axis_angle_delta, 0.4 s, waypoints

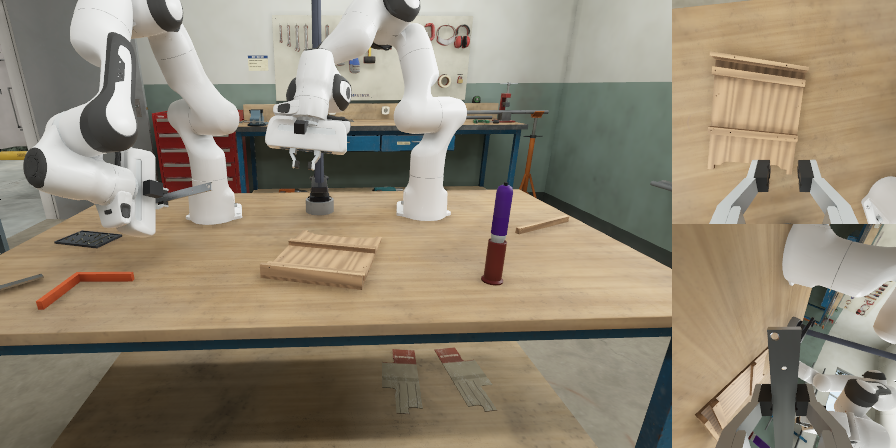R 408 -379 929, -79 45 -43, -51 -7 86, 18. L 377 -36 1003, 35 -13 -93, -16 -98 8, 24. Camera 1343 5 1186, -94 4 -33, 4 100 0

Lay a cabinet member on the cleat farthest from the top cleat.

right position: 0.9 8.7 4.1; rotation: 0.28 0.96 -0.06 25.0; gripper: 0.0
left position: 0.5 -0.4 4.1; rotation: 0.26 -0.35 -0.90 24.7
